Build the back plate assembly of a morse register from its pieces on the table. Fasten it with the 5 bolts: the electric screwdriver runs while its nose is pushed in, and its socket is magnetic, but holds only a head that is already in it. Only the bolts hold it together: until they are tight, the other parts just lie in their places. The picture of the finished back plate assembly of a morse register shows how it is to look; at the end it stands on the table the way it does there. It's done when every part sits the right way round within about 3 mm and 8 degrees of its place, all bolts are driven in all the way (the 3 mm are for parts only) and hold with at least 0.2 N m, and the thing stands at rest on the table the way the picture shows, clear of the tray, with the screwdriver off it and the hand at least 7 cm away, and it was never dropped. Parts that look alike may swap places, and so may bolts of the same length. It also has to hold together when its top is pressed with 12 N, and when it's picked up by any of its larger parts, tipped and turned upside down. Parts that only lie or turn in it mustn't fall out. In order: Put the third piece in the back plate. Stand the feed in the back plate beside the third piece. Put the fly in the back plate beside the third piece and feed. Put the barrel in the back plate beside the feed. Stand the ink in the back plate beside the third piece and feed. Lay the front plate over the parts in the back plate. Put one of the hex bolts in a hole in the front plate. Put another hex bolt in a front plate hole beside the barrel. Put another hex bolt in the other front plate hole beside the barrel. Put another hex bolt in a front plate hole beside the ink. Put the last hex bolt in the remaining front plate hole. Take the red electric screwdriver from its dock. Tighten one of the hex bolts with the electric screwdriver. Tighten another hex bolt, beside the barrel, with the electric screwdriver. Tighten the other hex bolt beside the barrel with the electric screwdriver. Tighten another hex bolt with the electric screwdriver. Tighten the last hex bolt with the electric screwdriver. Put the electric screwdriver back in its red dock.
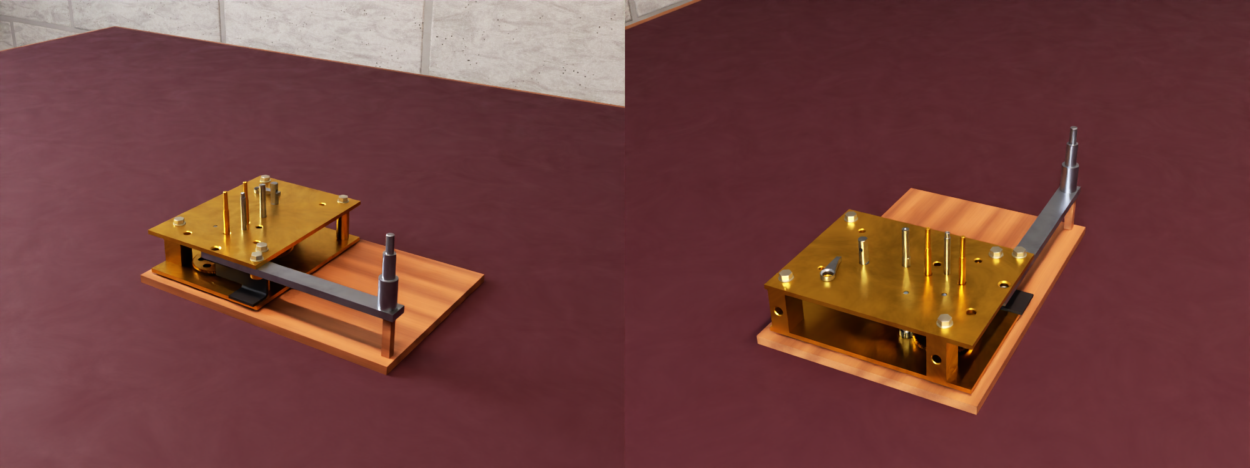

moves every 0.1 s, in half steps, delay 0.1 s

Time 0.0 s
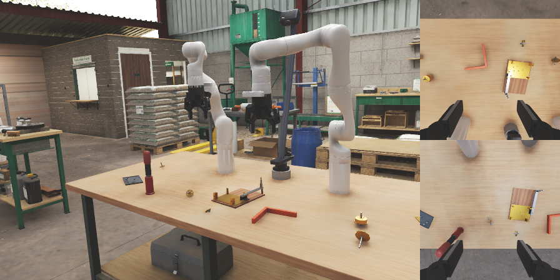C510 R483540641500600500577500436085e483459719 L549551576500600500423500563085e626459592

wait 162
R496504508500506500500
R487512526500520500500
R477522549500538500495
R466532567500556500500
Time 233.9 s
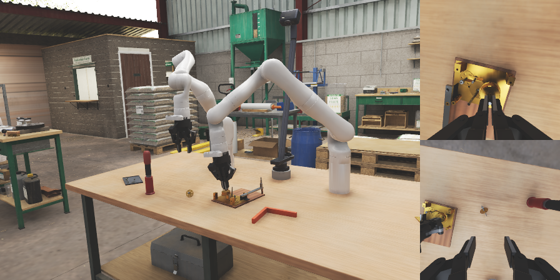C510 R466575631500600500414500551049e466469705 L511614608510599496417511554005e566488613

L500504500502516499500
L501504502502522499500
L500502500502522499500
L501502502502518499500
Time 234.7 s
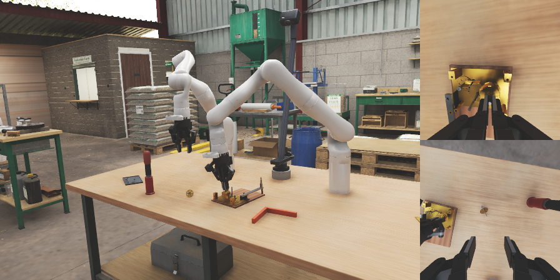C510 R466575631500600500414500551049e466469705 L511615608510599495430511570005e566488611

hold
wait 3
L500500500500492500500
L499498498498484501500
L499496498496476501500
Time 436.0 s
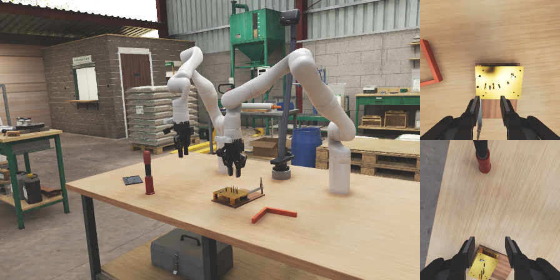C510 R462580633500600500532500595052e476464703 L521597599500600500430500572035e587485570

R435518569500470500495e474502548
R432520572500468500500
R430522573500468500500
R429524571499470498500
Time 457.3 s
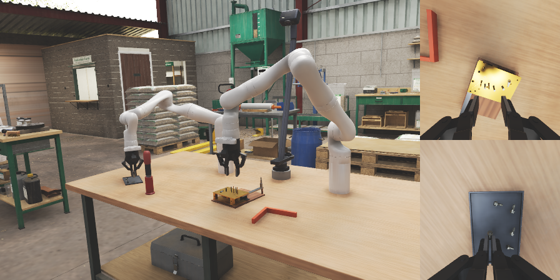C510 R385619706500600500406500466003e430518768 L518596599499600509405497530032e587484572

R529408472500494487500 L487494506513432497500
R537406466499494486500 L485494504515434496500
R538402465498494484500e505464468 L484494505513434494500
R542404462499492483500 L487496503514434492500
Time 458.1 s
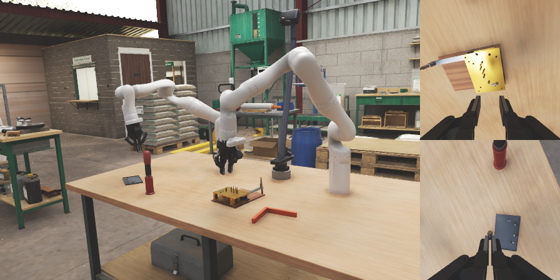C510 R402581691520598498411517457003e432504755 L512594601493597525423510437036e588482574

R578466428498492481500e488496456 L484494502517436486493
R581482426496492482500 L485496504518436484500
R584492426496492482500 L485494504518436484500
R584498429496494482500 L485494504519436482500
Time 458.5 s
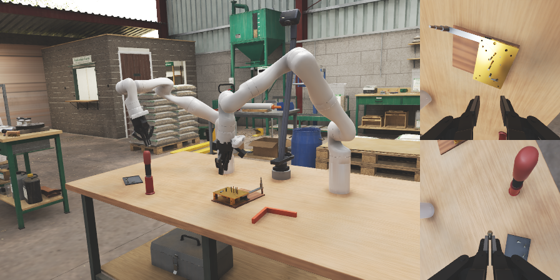C510 R416574678530595497416525452003e431503748 L509593602490594532457525413030e587483574

R583500427495494484500e483512460 L485496504518438481500
R582502430495494484500 L487496506520438480500
R581504431495494484500 L487496506521438478500
R580504434496494485500 L485496504520438477500
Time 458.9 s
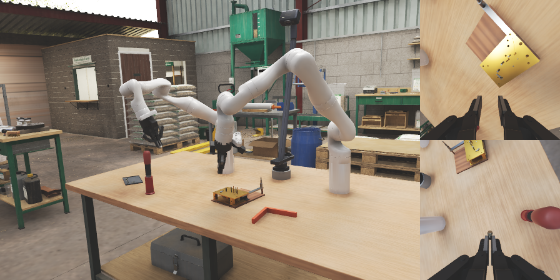C510 R433574663541591496422533447003e428504740 L506592603487591539504540408028e586483575

R577506437496494485500e483520455 L487496506521440475503
R579506433495494484500 L488494507520442474500
R580506430495494484500 L487494503522442473497
R581510431495494484500 L483492508522442473500
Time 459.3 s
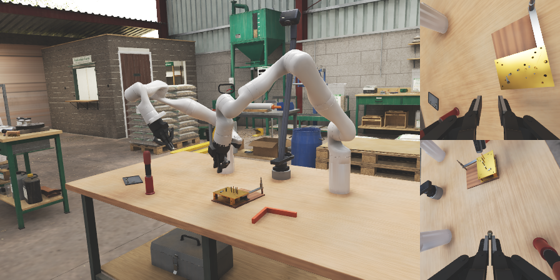C510 R452575647552586496429540442003e424508726 L503590604484587547555547431032e584484576

R579518435495494484500e482536445 L484496505522442470493
R578530434495494484500 L484494505524444469500
R578538428494494482500 L487496503524444469500
R572550433495496484500 L487496503524446469500
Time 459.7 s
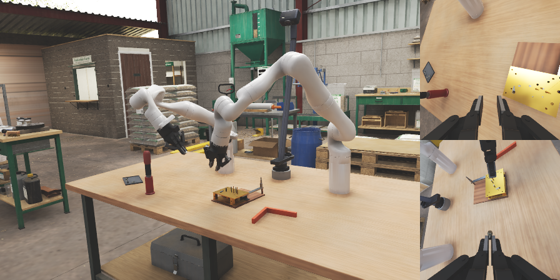C510 R467579635560580496436545438003e422513716 L500589605482583553583542463024e582485577

R562556443493496485500 L485496507524448469500
R551552455493496488500e485562458 L484496505524448466500e482510509
R540546466495498491500 L485494504526448465503e474508528
R524528479496500495500 L487494506527450463500e467508542
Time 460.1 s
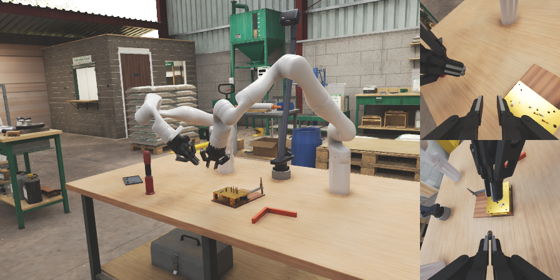C510 R481589623569573496444550434003e419525704 L497588606479578559597522506024e579487577

R511512491498500497500 L485496504526450462497e462512545
L484496505527450461500e462516545
L485494504527452461500e462520545
L487496506527452461500e461522544
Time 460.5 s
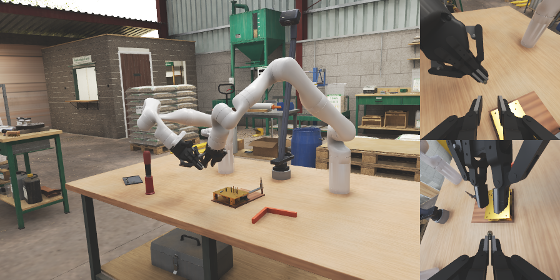C510 R484593620571571496445551433003e418530701 L493587607476571566587486546021e570490589

L485494507527452461500e462524542
L488498504524460463500
L490498500519468472500e485514510
L493500501512480483503
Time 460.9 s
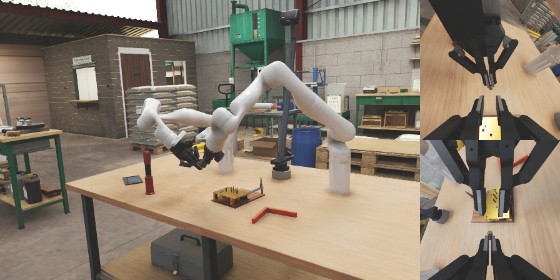C510 R484593620571571495445550433003e418530701 L490586608473565571561455565021e565494595

L497500502505492493503
L500500500502498499503
L502498499501500502496
hold
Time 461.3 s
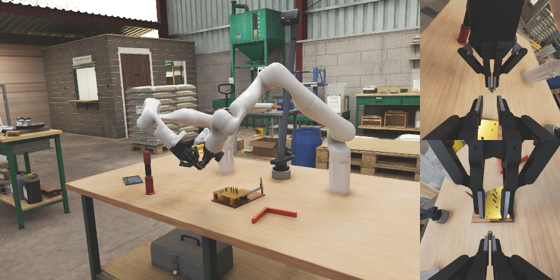C510 R484593620571571495445550433003e418530701 L490586608472564571554449567024e564495595

hold
hold
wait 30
L500502503
L499508508500498500500
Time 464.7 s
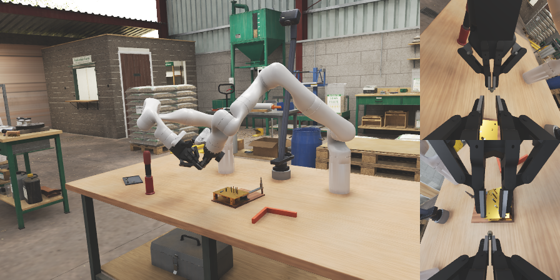C510 R484593620571571495445550433003e418530701 L490586608472564572555450567020e564495595

L498516520501498502503
L495520527501496504500
L496520524501496504496
L496516521
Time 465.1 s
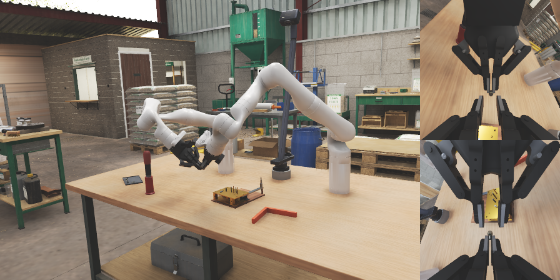C510 R484593620571571495445550433003e418530701 L489589612469563571554450567023e564494596

L497510515
L499508511
L498504504
hold
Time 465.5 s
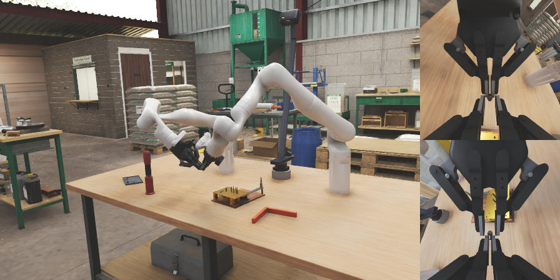C510 R484593620571571495445550433003e418530701 L489591615468563571554450568018e564495597

hold
hold
L502500499500498500482
hold
L500500500500500500500
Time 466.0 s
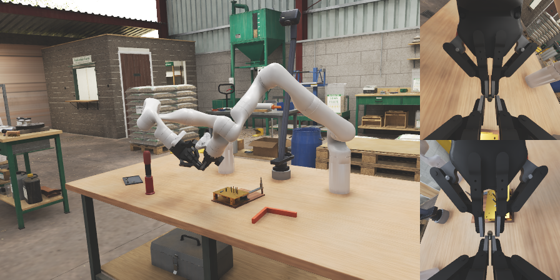C510 R484593620571571495445550433003e418530701 L489591615468563571554450568014e564494598

hold
hold
L500500500
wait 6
R500500500500500500505
hold
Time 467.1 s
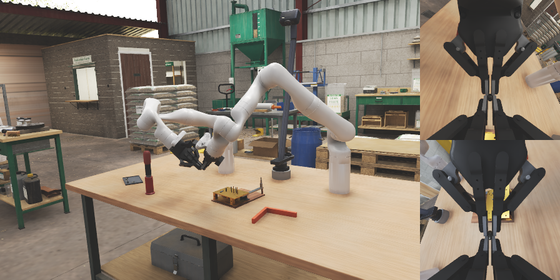C510 R484593620571571495445550433003e418530701 L489591615468563571554450568007e564495598

hold
hold
hold
R487486500
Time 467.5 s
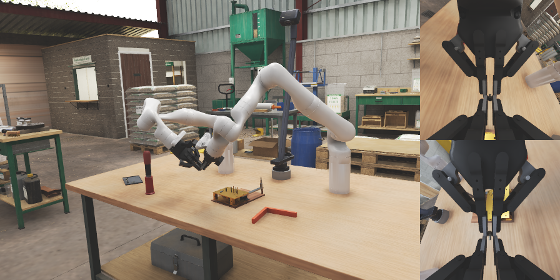C510 R484593620571571495445550433011e418530701 L489591615468563571554450568007e564495598

R470468501
R470466501
hold
R499498498
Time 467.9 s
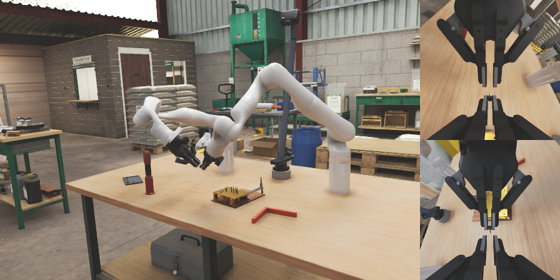C510 R479588620571571495445550433011e419527702 L489591615468563571554450568007e564495598

hold
hold
hold
hold
hold
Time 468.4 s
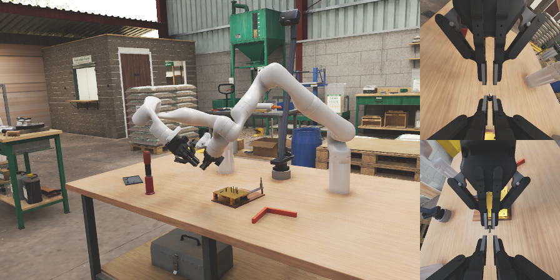C510 R479588620571571495445550433011e419527702 L489591615468563571554450568007e564495598

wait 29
R497498502 L502500499499500498500
R484486512498496504500 L514506486488500494500
R464472526495492509503 L529512469476500489500
R444456539490488513503 L547518453461500483500
R430452550490486516503e506464549 L561526442450500478500
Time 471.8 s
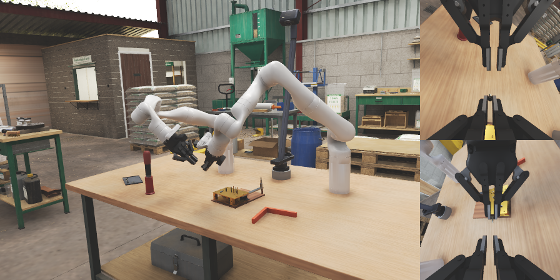C510 R474584624568573496446546430015e419523707 L493593611472572564551455573007e566490603

R419456559489484519496 L570528437446500476500
R414470565489482519500 L573530435445500475500e515474590
R408482567491480517500 L573532437443500473500
R405490570492480519500e502490544 L569532443443500473500
